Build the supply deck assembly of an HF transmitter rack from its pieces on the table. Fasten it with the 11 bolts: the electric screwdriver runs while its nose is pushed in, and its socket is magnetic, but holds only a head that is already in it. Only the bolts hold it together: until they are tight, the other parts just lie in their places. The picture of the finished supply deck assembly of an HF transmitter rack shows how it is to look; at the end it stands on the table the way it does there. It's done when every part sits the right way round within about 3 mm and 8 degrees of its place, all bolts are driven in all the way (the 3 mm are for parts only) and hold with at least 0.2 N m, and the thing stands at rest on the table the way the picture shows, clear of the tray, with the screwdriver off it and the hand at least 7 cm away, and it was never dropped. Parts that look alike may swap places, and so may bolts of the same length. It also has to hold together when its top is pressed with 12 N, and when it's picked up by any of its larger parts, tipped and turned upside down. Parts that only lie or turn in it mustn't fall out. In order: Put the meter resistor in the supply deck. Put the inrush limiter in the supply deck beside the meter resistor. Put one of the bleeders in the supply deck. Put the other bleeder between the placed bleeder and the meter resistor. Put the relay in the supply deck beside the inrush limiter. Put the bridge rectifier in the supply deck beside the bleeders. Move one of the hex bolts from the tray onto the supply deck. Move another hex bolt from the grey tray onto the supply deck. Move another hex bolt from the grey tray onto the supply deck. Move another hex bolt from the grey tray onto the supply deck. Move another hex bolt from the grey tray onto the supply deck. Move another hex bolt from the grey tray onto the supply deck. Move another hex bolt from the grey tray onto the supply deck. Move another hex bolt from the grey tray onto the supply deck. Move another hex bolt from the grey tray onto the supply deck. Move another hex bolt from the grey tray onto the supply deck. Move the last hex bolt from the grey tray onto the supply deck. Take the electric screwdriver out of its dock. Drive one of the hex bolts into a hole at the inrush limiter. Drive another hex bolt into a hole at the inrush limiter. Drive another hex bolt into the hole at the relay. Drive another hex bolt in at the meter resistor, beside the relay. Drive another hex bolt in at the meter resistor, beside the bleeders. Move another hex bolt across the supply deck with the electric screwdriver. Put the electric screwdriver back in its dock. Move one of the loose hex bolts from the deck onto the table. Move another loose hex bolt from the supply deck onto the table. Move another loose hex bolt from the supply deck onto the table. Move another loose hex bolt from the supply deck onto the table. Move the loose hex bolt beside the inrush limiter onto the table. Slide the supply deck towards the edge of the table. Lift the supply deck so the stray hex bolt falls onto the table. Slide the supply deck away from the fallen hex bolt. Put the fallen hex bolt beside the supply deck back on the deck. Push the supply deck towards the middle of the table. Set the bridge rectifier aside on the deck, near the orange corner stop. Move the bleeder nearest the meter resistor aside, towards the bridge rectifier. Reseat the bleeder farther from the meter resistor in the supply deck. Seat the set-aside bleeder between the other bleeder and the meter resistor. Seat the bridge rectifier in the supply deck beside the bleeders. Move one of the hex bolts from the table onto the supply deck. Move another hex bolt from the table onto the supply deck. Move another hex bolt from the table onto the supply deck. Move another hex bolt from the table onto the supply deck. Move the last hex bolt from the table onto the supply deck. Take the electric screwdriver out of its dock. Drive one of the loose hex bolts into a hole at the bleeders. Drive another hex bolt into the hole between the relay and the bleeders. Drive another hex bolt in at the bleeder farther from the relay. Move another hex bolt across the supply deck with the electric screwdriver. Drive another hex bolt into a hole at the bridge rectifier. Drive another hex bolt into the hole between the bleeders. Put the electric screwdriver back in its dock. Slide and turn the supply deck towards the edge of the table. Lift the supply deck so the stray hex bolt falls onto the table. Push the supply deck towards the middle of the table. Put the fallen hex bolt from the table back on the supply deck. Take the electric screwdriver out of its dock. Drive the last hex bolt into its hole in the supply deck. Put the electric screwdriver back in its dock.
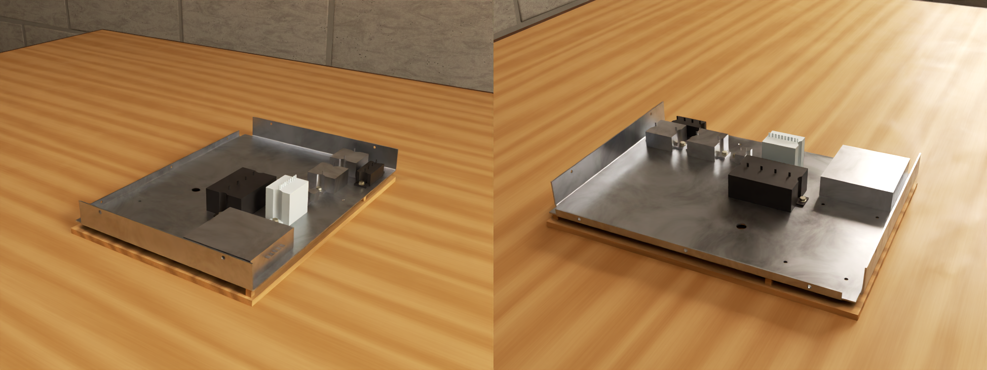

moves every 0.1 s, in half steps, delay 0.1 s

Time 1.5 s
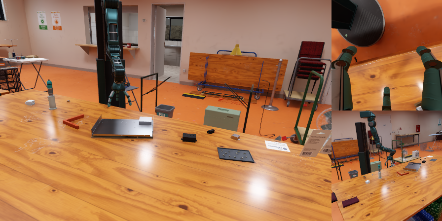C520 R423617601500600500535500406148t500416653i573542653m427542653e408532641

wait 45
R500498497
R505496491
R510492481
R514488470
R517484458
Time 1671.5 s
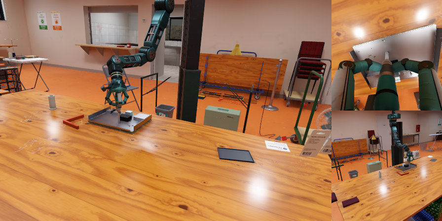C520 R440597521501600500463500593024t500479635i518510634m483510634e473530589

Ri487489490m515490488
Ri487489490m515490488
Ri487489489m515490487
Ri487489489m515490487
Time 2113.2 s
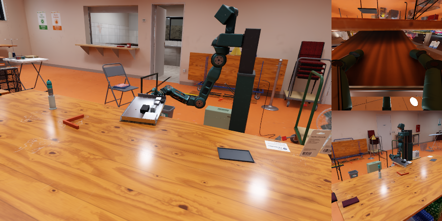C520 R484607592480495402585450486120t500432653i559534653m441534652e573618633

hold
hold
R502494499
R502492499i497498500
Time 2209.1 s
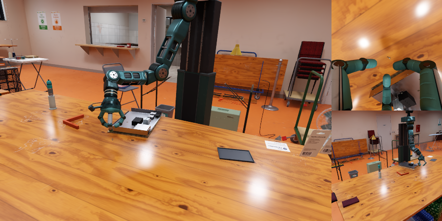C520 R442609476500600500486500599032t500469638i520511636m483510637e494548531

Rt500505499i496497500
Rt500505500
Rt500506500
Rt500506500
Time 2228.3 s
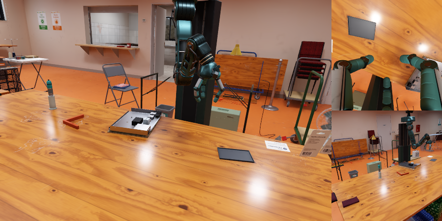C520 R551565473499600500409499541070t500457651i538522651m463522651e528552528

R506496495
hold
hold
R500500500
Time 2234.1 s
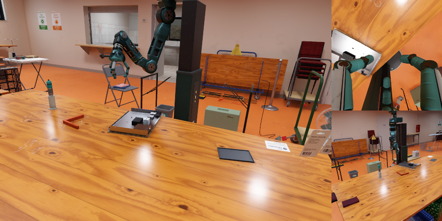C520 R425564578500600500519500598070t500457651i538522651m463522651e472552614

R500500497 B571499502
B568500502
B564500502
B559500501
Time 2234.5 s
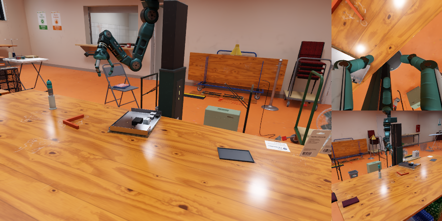C520 R397564590500600500518500598070t500457651i538522651m463522651e444552626

B554500500
B549500501
B543500501
B536500500
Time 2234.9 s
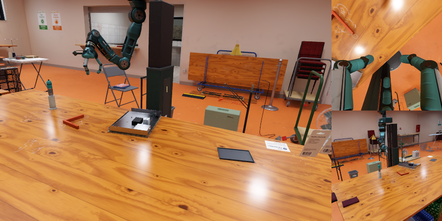C520 R376564600500600500518500598070t500457651i538522651m463522651e423552636

R502498499 B530500500
B523500500
B515500500
hold
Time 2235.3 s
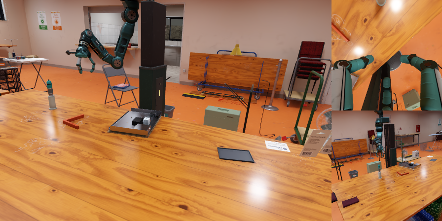C520 R364564605500600500518500598070t500457651i538522651m463522651e411552641

hold
hold
hold
hold
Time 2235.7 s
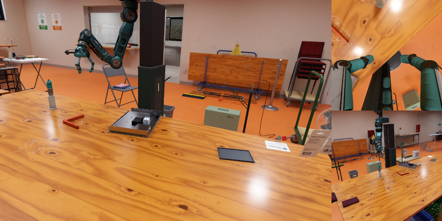C520 R363564606500600500518500598070t500457651i538522651m463522651e409552642

hold
hold
hold
hold
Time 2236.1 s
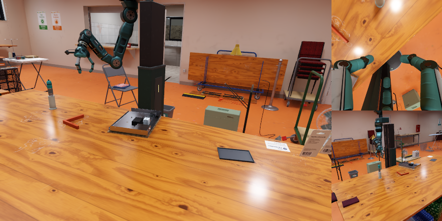C520 R363564606500600500518500598070t500457651i538522651m463522651e410552642

hold
hold
hold
hold
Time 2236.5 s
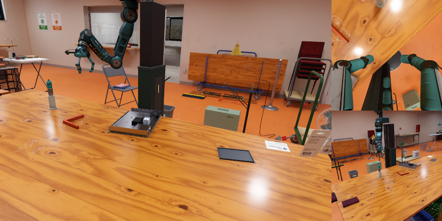C520 R363564606500600500518500598070t500457651i538522651m463522651e410552642

R495500497
R485500492
R469500484
R451500476
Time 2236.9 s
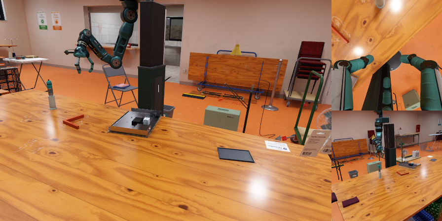C520 R362564605500600500518500598070t500457651i538522651m463522651e408551641

R431500464
R418502454
R411500446
R406498443498498501500
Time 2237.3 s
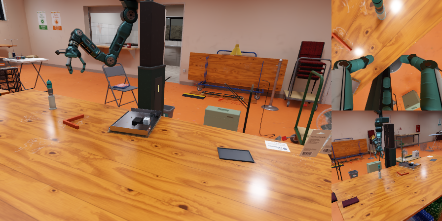C520 R348564598500600500518499598070t500457651i538522651m463522651e398546637

R404496444
R404498447
R414500452
R427502462
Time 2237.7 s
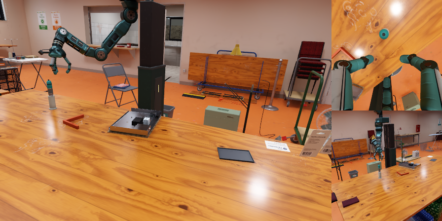C520 R328564587501600500517499599070t500457651i538522651m463522651e384536629

R446502472
R463500481
R481500490
hold
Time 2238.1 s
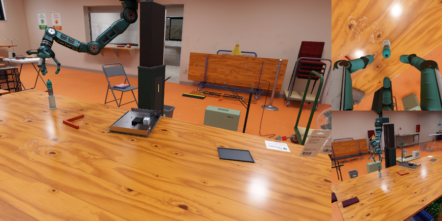C520 R316564580501600500517500599070t500457651i538522651m463522651e375526625

hold
R500498500
hold
hold
hold
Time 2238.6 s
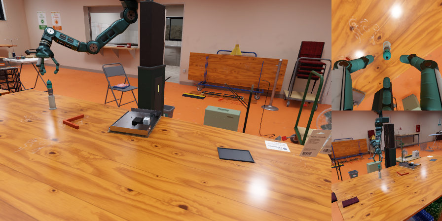C520 R315564580500600500517500599070t500457651i538522651m463522651e375525624

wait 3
R500504500
R500508500
R501514502
R503522500
R502534499
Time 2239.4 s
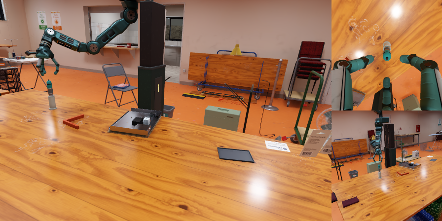C520 R315566580500600500517500599070t500457651i538522651m463522651e375526625

R502546499
R501554502
R503558503
R503562500
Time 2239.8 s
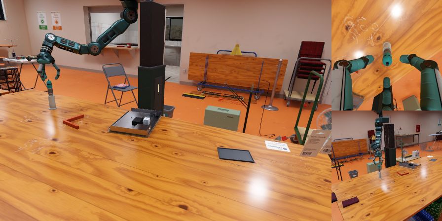C520 R316575580500600500517500599070t500457651i538522651m463522651e377528625

R503566500
R502562499
R498554501
R497548500
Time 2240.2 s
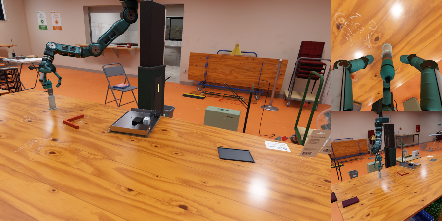C520 R316588580500600500517500599070t500457651i538522651m463522651e378529626

R497540500
R499532498
R500524500
R500518500
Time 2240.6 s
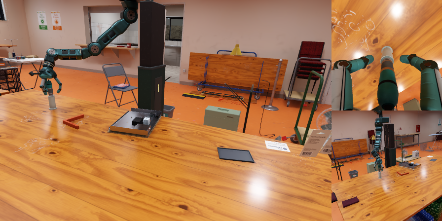C520 R316597580500600500517500599070t500457651i538522651m463522651e377528625

R501512502
R500508503
R501506502
R503506500
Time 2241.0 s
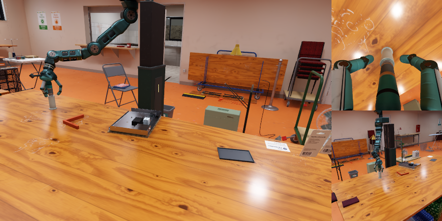C520 R316600580500600500517500599070t500457651i538522651m463522651e376527625

R503506500
Rt500503496i497498496m503498496
Rt500507491i492495488m508496488
Rt500510486i491495486m508495486
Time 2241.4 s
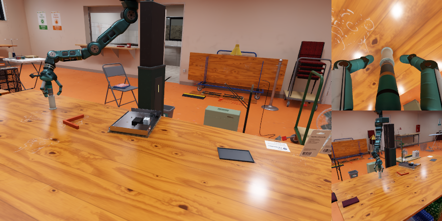C520 R316600580500600500517501599068t500458650i537521650m464521650e376527625

Rt500509495i496498499m503498499
Rt500509498i490494498m510494498
Rt500513495i482490492m518489492
Rt500515492i478487486m522487486
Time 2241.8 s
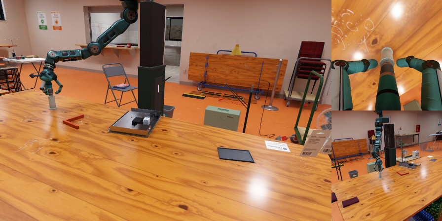C520 R316600580499600500517501599045t500470641i527516642m472516642e376527625

Rt500492501i508504498m493504498
Rt500488501i512507500m488507500
Rt500487500i513508499m486508499
Rt500496499i506503500m494504500
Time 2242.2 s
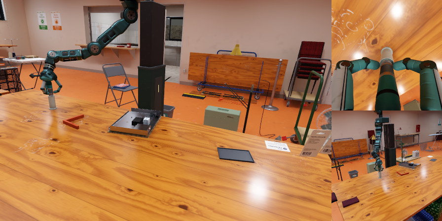C520 R316600580499600500517501599040t500470638i524514636m477514636e376527625

Rt500500499i501500500m499500500
Rt500504500i495497501m505497501
Rt500506500i494496501m506496501
Ri495497500m505497500
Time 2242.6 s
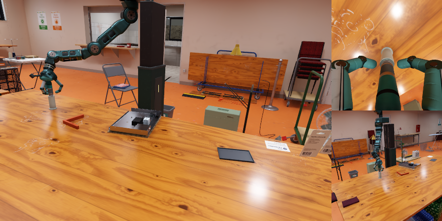C520 R316600580499600500517501599049t500467637i529517636m472516637e376527625

Rt500502500i497498500
Rt500502500i499500500
Ri499499500m501499500
Rt500503500i497498500m503498500
Rt500504500i495497500m505497500
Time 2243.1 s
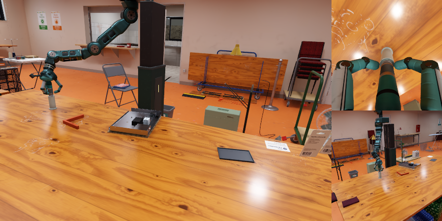C520 R316600580499600500517501599037t500473637i523513637m477513637e376527625

Rt500504500
Rt500504500i495497500m505497500
Rt500503500i499500500
Rt500504500m500500499
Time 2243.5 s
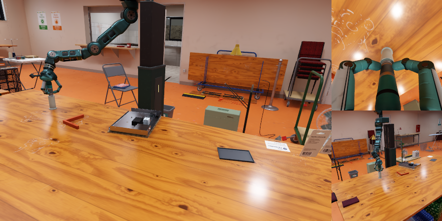C520 R315600580499600500517501599027t500478637i519511637m481511637e376527625

Rt500502498i494497497m505497497
Rt500507494i486492491m513492491
Rt500512490i479488484m520489485
Rt500514490i479488482m521488483
Rt500513491i479488483
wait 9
R501498502
R501492502
R500478500
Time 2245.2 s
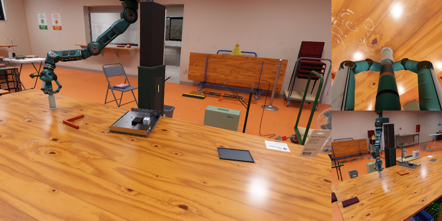C520 R316600580500600500517500599024t500480636i518510637m483510636e377528625

R500462500
R500448500
R500442500
R497438500
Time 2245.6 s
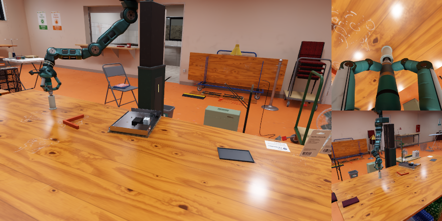C520 R316593580500600500517500599024t500480636i518510637m483510636e378529626

R497436500
R497436500
R502440499m521489483
R504448499
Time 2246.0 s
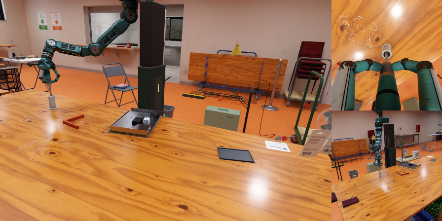C520 R315580580500600500517500599024t500480636i518510637m483510636e377529626

R504458499m521489483
R500470500m521489483
R498478501m521489483
R498488501m521489483
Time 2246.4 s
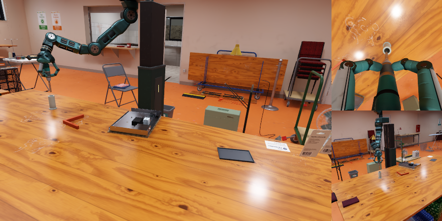C520 R316571580500600500517500599024t500480636i518510637m483510636e377528625

Ri479489482m521489483
Ri479489482m521489483
Ri479489482m521489483
Ri479489482m521489483
Ri479489482m521489483
Ri479489482m521489483
Ri479489482m521489483
Ri479489482m521489483
Rt500512492i479489482m521489483
Ri479489482m521489483
Ri478489482m521489483
Ri478489482m521489483
Ri478489482m521489483
Ri478489482m521489483
Ri478489482m521489483
Ri478489482m521489483
Ri478489482m521489483
Ri478489482m521489483
Ri478489482m521489483
Ri478489482m521489483
Ri478489482m521489483
Ri478489482m521489483
Ri478489482m521489483
Ri478489482m521489483
Ri478489482m521489483
Ri478489482m521489483
Ri478489482m521489483
Ri478489482m521489483
Ri478489482m521489483
Ri478489482m521489483
Ri478489482m521489483
Ri478489482m521489483
Ri478489482m521489483
Ri478489482m521489483
Ri478489482m521489483
Ri478489482m521489483
Ri478489481m521489482
Ri478489481m521489482
Ri478489481m521489482
R500498500500498500500i478489481m521489482
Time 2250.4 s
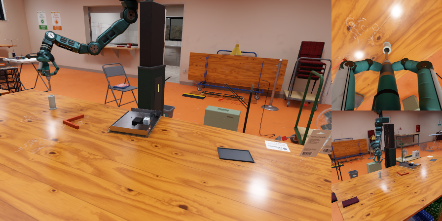C520 R315570580500600500517500599024t500480636i518510637m483510636e376527625

R502496499500492500500i478489481m521489482
R502492499502482499500i478489481m521489482
R503490497502470499500i478489481m521489482
R506488495502458499500i478489481m521489482
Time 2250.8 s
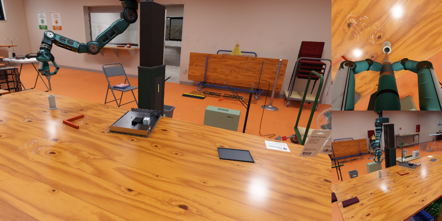C520 R315569579500600501508499600024t500480636i518510637m483510636e375526625

R505486491500446497500i478489481m522489482
R504484489500438500500i478489481m522489482
R503486487498434504500i478489481m522489482
R504490486498432507500i478489481m522489482
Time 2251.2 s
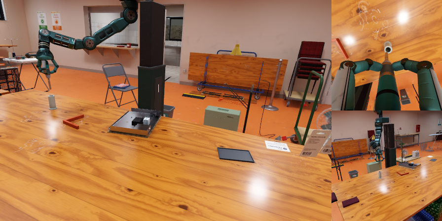C520 R316567578500600501468499595024t500480636i518510637m483510636e370519622

R503494485498432510500i478489481m522490482
R498500486499434514500i478489481m522490482
R496506485500434518500i478489481m522490482
R494510484501434523500i478489481m522490482
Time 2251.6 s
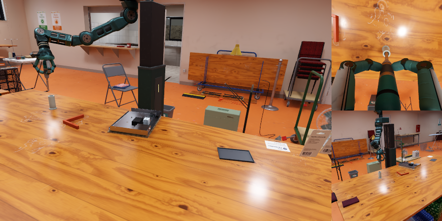C520 R316567574491600498427495568024t500480636i518510637m483510636e367511618

R493514485502436524500i478489481m522490482
R491514489503438526500i478489481m522490482
R493514488506436526500i478490481m522490482
R494516489508436525500i478490481m522490482
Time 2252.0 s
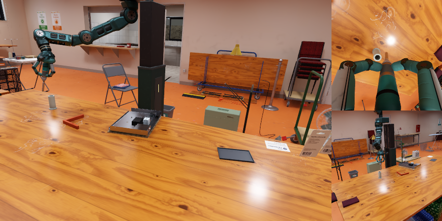C520 R314570572476597492406479528024t500480636i518510637m483510636e368510615

R495514488509436524500i478490481m522490482
R497512490509436521500i478490481m522490482
R497510490511434519500i478490481m522490482
R501508492513434515500i478490481m522490482
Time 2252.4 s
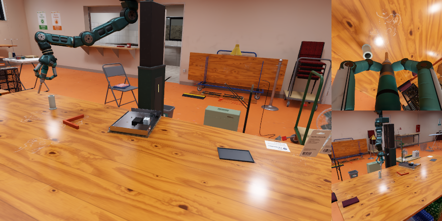C520 R312573569466593484409463481024t500480636i518510637m483510636e371511611

R505506493513434513500i478490481m522490482
R507504496516434510500i478490481m522490482
R510504500516434507500t500512493i478490481m522490483
R513502500518434503500i478490481m522490483
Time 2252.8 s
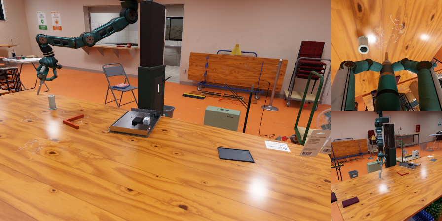C520 R313575568467592477432461438024t500480636i518510637m483510636e373512609

R518502503518434500500i478490481m522490483
R521500506520434499500i478490481m522490482
R523500509522434495500i478490481m522490482
R525498511522434492500i477490481m522490482
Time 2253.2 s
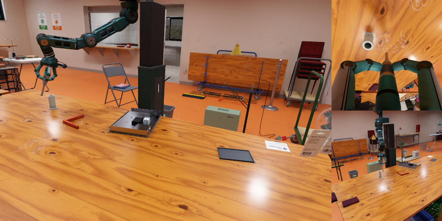C520 R317575569479595477470471409024t500480636i518510637m483510636e376513607

R528498515522434492500i477490481m522490483
R531498518522436492500i477490481m522490483
R533498517522436492500i477490481m522490483
R534498519520434493500i477490481m522490483
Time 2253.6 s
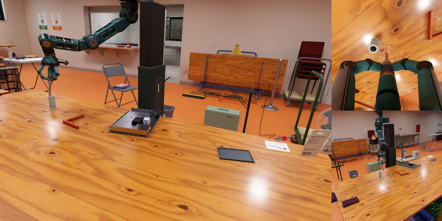C520 R323575572495599486515487402024t500480636i518510637m483510636e379516606

R538502521519434495500i477490481m522490483
R542506522516434497500i477490481m522490483
R547510526511432501500i477490481m522490483
R553512526507432502500i477490481m522490483
